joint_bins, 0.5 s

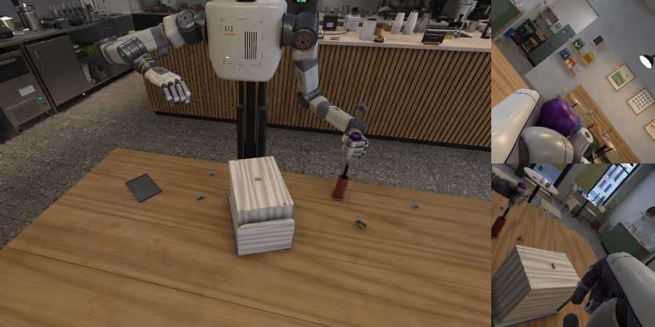R joints 46 70 -46 131 99 -46 -21, 417 -135 364, 12 32 -94, 33 88 34, 4, tips 18 33 106, 18 61 108, 7 43 74, -10 40 66, -21 40 59. L joints -28 9 40 109 123 -47 -7, 391 389 265, 63 -77 10, -76 -64 -10, 0, tips 36 -64 103, 19 -34 73, 5 -34 71, -10 -32 64, -22 -31 61. Torso joints 795. Base. Camera 1101 232 712, -77 -17 -62, -22 98 0

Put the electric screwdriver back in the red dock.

128 128 128 128 128 128 128 9 128 128 128 128 128 128 128 128 128 128 128 128 128 128 128 137 121 125 99 135 112 100 0 128 128 128 128 128 128 128 128 128 128 128 128 128 128 128 128 128 128 128
